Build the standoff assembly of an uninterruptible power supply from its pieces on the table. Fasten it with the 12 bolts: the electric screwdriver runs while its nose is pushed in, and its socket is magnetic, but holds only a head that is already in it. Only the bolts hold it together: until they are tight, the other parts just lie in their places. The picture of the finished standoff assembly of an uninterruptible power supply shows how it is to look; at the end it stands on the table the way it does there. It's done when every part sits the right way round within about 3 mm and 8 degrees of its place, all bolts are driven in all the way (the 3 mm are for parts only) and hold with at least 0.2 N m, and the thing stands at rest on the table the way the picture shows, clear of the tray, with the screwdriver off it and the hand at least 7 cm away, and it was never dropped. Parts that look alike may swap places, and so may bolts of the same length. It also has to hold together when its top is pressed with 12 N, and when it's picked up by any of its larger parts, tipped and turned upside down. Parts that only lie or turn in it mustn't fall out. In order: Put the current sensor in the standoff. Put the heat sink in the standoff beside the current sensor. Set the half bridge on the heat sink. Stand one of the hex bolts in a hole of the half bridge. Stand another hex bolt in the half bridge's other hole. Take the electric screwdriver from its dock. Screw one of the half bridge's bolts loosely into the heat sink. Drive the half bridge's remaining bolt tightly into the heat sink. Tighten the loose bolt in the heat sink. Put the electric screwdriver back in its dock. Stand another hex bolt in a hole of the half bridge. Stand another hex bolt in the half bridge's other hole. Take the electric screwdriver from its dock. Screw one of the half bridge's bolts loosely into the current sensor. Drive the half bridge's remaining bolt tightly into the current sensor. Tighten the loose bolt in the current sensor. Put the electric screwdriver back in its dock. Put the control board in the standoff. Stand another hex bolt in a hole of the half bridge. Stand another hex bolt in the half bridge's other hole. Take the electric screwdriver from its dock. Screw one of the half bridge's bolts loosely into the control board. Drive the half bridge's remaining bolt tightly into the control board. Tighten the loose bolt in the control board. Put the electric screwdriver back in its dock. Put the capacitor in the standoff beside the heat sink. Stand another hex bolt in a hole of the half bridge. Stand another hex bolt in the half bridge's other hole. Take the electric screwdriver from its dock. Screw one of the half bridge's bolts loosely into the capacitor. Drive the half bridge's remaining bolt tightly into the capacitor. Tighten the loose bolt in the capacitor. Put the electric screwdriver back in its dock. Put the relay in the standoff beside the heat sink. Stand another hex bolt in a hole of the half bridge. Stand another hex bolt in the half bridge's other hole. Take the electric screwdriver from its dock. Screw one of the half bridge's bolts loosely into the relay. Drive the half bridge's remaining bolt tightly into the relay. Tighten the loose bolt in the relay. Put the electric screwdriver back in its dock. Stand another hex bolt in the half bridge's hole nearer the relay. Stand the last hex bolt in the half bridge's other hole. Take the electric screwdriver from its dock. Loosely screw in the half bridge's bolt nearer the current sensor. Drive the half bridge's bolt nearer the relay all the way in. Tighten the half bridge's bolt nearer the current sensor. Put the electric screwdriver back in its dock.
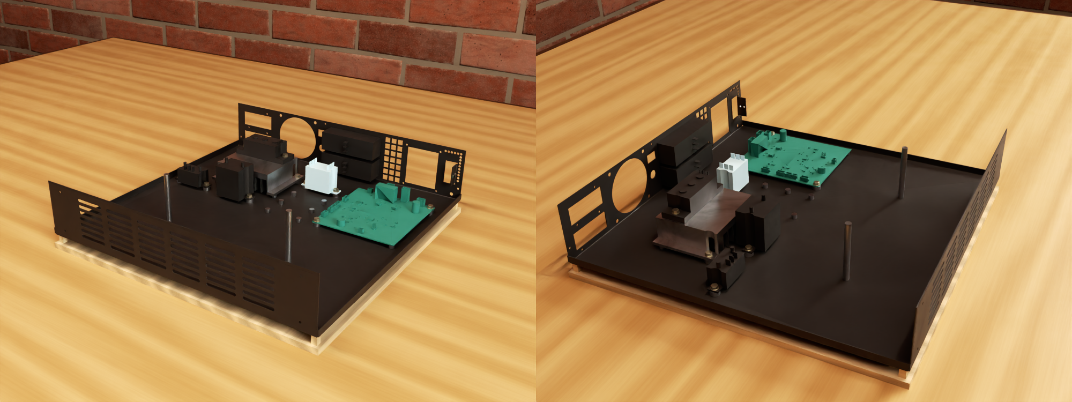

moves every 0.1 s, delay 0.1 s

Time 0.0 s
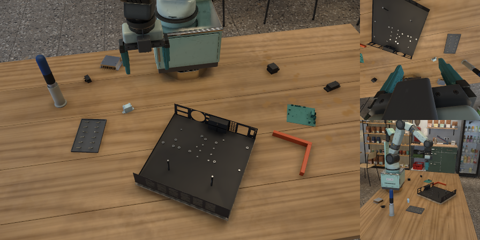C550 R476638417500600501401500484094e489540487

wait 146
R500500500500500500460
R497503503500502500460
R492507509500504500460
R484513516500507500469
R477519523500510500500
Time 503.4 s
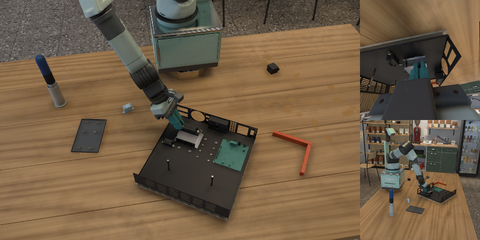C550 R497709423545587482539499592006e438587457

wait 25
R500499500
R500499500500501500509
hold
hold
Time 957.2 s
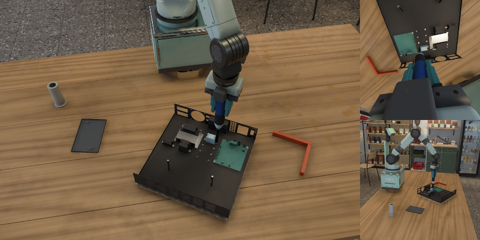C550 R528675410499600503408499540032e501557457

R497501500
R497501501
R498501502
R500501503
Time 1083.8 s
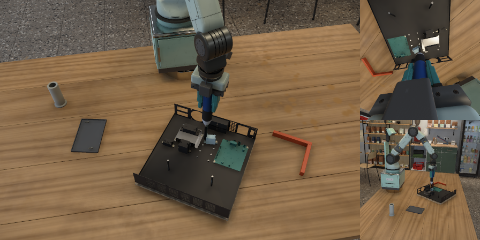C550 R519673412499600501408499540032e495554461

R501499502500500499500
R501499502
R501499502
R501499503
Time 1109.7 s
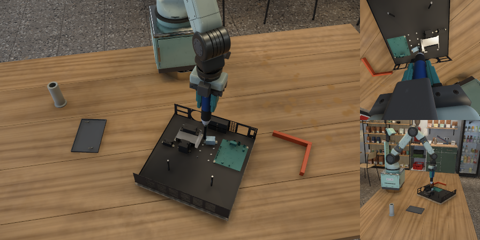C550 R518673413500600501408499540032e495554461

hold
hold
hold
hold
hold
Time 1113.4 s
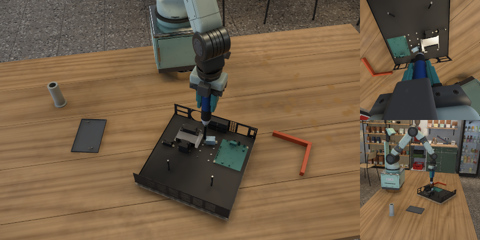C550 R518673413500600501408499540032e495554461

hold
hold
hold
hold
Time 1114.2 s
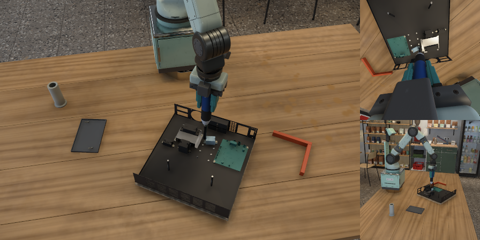C550 R518673413500600501408499540032e495554461

hold
hold
hold
hold
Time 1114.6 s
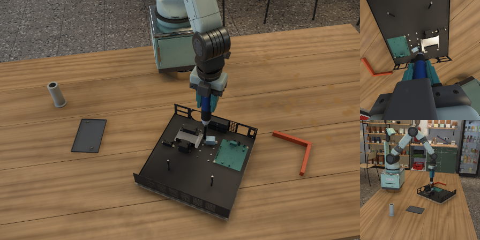C550 R518673413500600501408500540032e495554461

hold
hold
hold
hold
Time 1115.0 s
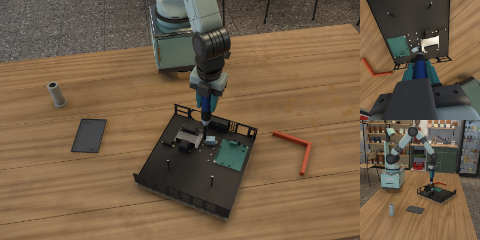C550 R518673413500600501408499540032e495554461

hold
hold
hold
hold
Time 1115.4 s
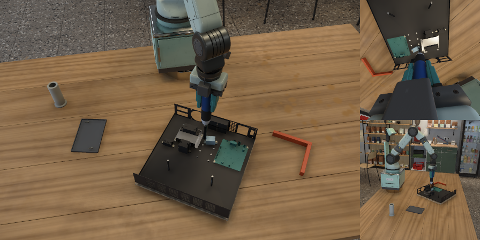C550 R518673413500600501408500540032e495554461

hold
hold
hold
hold
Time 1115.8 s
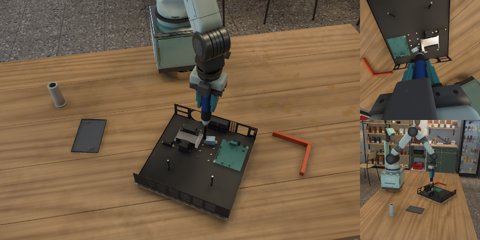C550 R518673413500600501408499540032e495554461

hold
hold
hold
hold
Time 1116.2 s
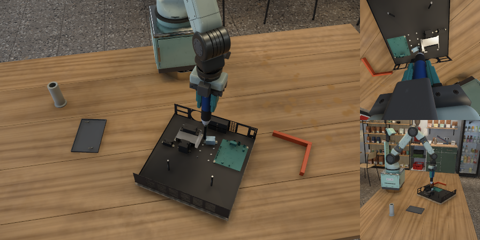C550 R518673413500600501408500540032e495554461

hold
hold
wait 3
R499498500
R498497499
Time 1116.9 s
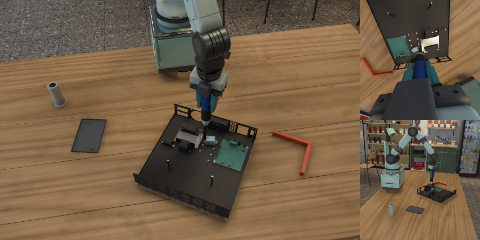C550 R518673413500600501408500540032e495554461

R498498498
R499499496
R500499496
R500499497
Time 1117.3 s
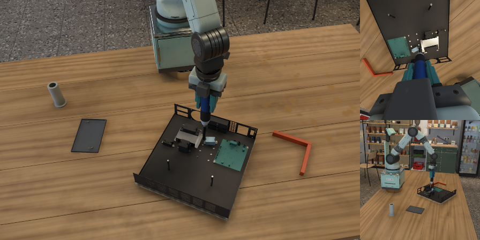C550 R517673411500600501408500540032e494554461

R501499498
hold
R502499500
hold
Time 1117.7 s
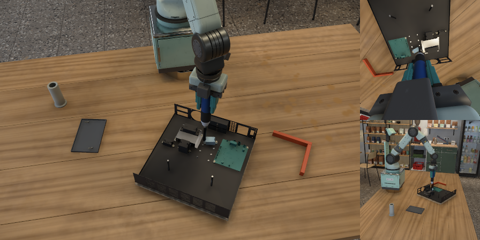C550 R518673411500600501408500540032e494554461

R502499500
hold
R502499500
hold
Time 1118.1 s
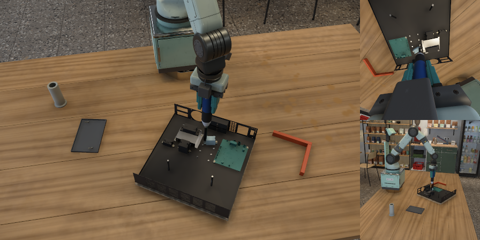C550 R518673411500600501408500540032e495554461

R501499500
R501499500
hold
hold
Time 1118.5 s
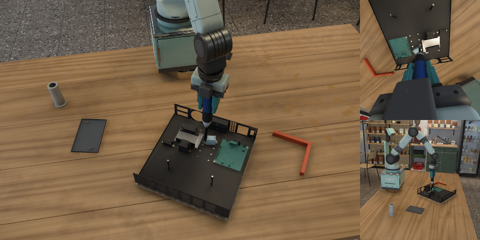C550 R519673411500600501408499540032e495554461

R501499501
R501499502
hold
R500499502
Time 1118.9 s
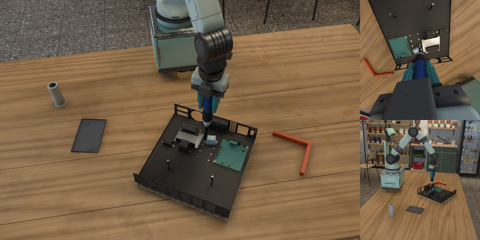C550 R519673411499600501408499540032e495554461

R501499502
R501499502
hold
R500499501
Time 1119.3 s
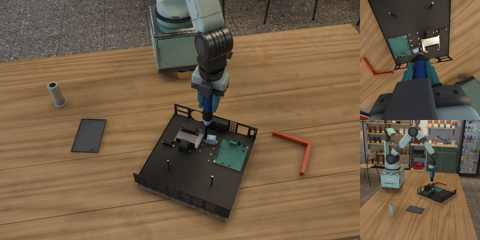C550 R519673412499600501408499540032e496554461

R501499501
R501499502
R501499502
R501499502
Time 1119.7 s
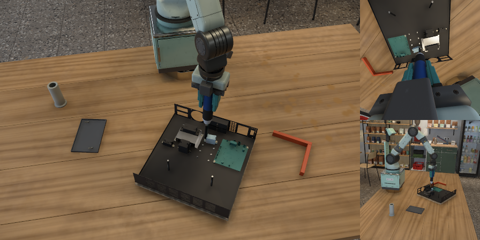C550 R519673413499600501408499540032e496553462

hold
R501500501
R501500502
R501499502
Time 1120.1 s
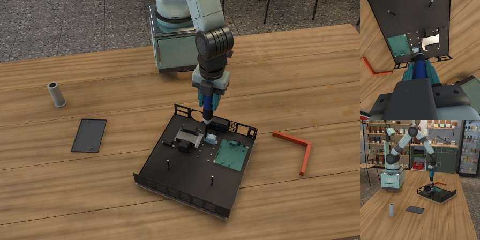C550 R519673413499600501408499540032e496553462

R501499502
hold
hold
hold
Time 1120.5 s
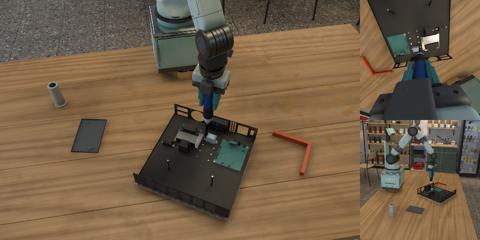C550 R520673414499600501408499540032e496553462

hold
hold
hold
hold
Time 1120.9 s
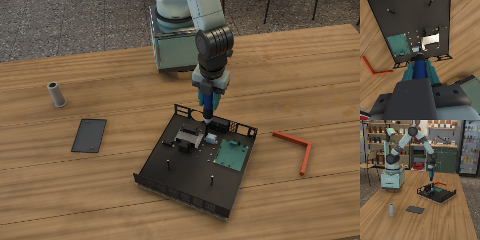C550 R520673414499600501408499540032e496553462

hold
hold
hold
hold
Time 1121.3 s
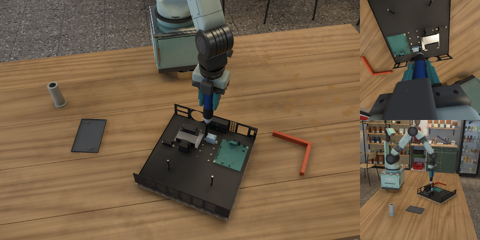C550 R520673414499600501408499540032e496553462

hold
hold
hold
hold
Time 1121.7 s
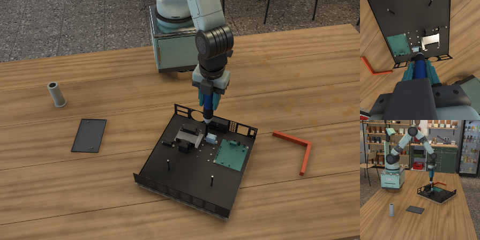C550 R520673414499600501408499540032e496553462

hold
hold
hold
hold
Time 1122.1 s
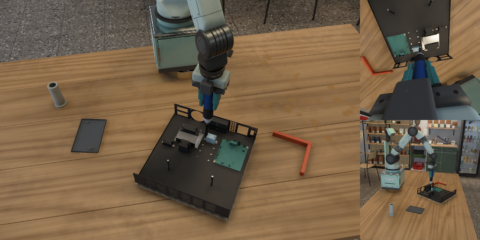C550 R520673414499600501408499540032e496553462

hold
hold
hold
hold
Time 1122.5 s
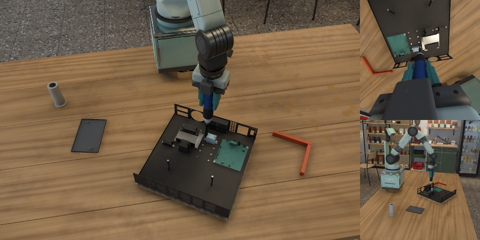C550 R520673414499600501408499540032e496553462

hold
hold
hold
hold
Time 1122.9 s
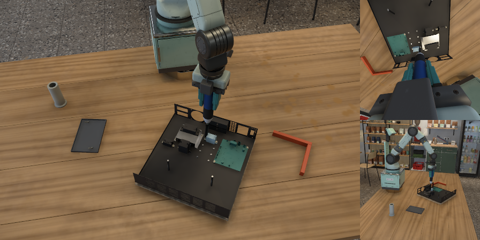C550 R520673414499600501408499540032e496553462

hold
hold
hold
hold
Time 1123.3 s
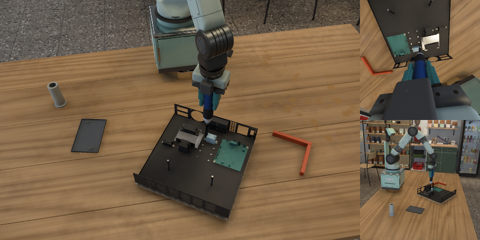C550 R520673414499600501408499540032e496553462

hold
hold
hold
hold
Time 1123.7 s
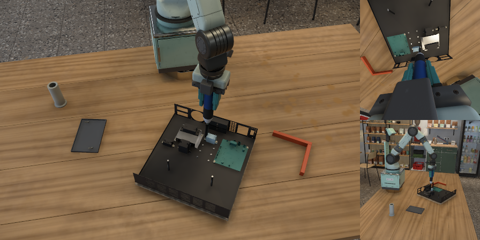C550 R520673414499600501408499540032e496553462

hold
hold
hold
hold
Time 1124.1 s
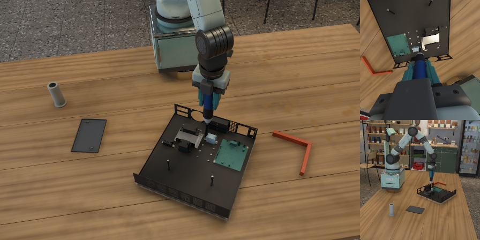C550 R520673414499600501408499540032e496553462

hold
hold
hold
hold
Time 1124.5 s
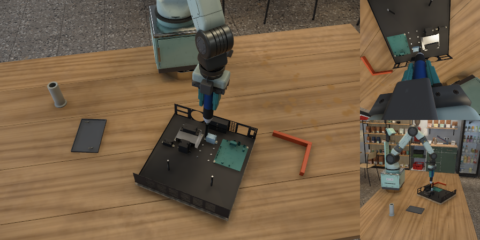C550 R520673414499600501408499540032e496553462

hold
hold
hold
hold
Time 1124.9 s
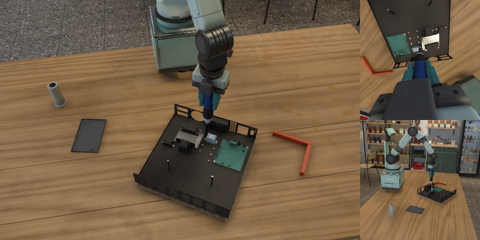C550 R520673414499600501408499540032e496553462

hold
hold
hold
hold
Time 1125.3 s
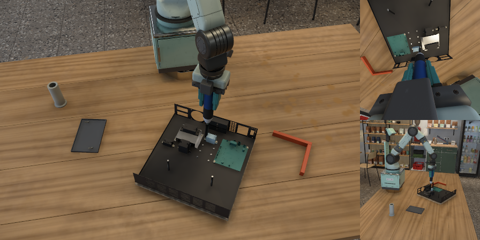C550 R520673414499600501408499540032e496553462

hold
hold
hold
hold
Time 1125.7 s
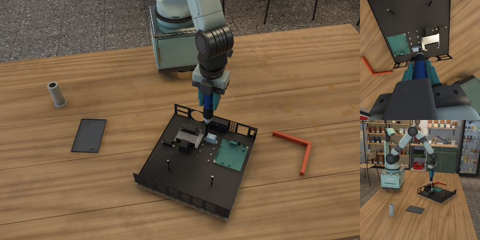C550 R520673414499600501408499540032e496553462

R500499500
R499499500
hold
R499499501
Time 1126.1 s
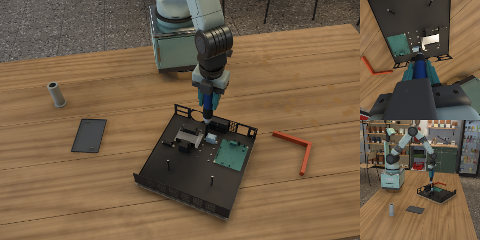C550 R519673414500600501408499540032e496553462

R498498501
hold
R498496500
R498495501
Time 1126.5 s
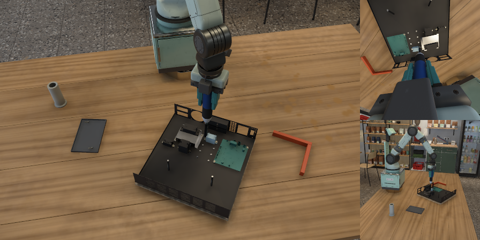C550 R519672415500600501408500540032e495553463

hold
hold
hold
hold
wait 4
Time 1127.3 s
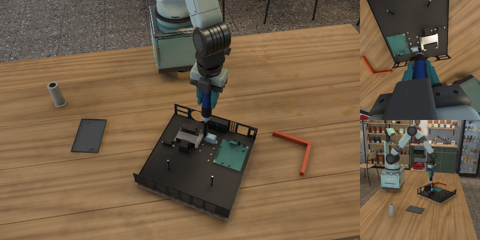C550 R518672415500600501408500540032e495552464

R499498500
R498495501
R497494501
R497494500
R497494499
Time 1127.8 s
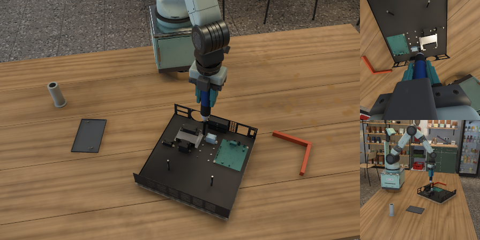C550 R517670415500600501408500540032e494551465

hold
hold
hold
hold
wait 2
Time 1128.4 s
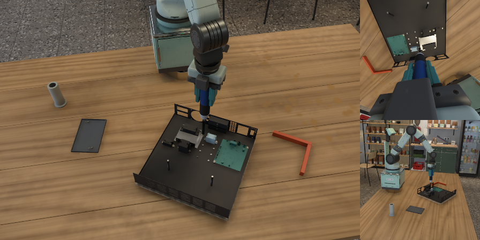C550 R517669415500600501408500540032e494551465

hold
hold
hold
hold
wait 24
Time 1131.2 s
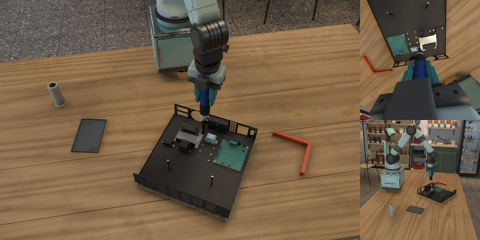C550 R517669415500600501408500540032e494551465

hold
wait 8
R500500499
R502502499
R503504500
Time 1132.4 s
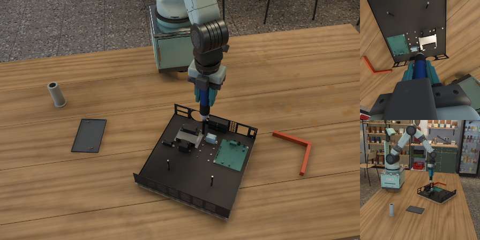C550 R517669415500600501408500540032e494551465

R502504500
R502504500
R502503500
R502502500
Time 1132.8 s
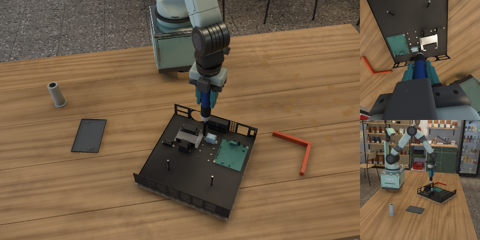C550 R518671414500600501408500540032e495552464

R502502500
R502501499
hold
R501500500
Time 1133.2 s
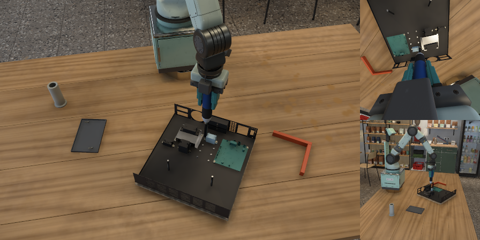C550 R519672414500600501408500540032e495553463

R500501500
R500502500
R500502500
R500499500
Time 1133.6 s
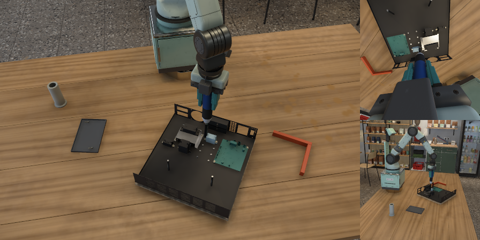C550 R519673414500600501408500540032e496553462

hold
hold
hold
hold
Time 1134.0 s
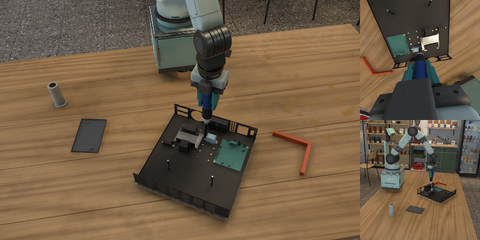C550 R519673414500600501408500540032e496553462

hold
hold
hold
hold
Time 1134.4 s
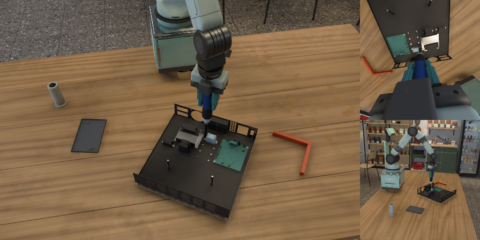C550 R519673414500600501408500540032e496553462

R500498500
R500497500
hold
hold
hold
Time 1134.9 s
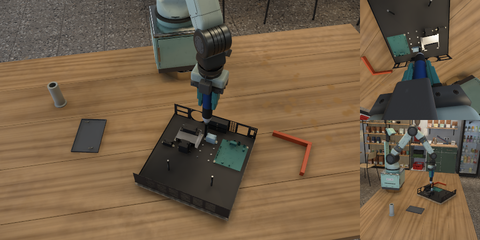C550 R519672414500600501408500540032e495553463

hold
R501501500
hold
R500501500
R499502500
R500499500
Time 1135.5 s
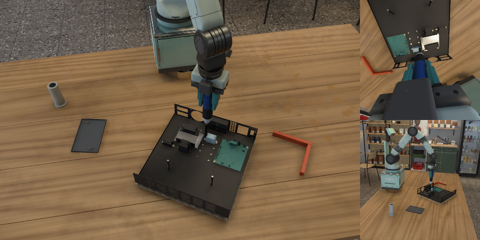C550 R519673414500600501408500540032e496553462

hold
hold
hold
hold
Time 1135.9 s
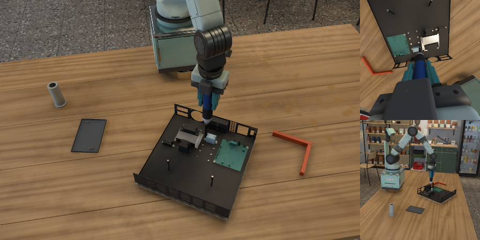C550 R519673414500600501408500540032e496553462

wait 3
R499498500
R499497500
R500497500
hold
hold
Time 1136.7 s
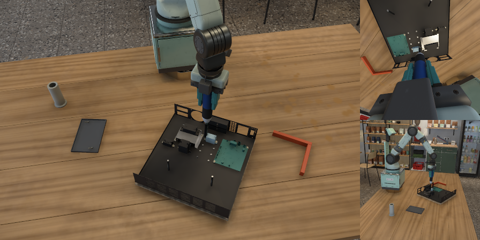C550 R519672414500600501408500540032e495553463

R500500501
hold
R500501500
R500501500
R500501500
